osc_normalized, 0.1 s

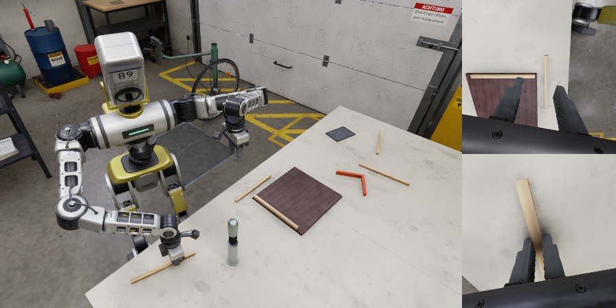R 448 -29 14, 0 0 -100, 100 -2 0, 12. L 331 293 308, 0 1 -100, -100 0 0, 41. Base. Camera 1066 -143 1011, -67 38 -63, 49 87 0

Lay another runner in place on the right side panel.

[0.000, 0.000, 0.056, 0.000, 0.000, 0.000, 0.99, 0.022, -0.035, 0.000, -0.028, -0.002, -0.070, 0.27, 0.000, 0.000, 0.000]
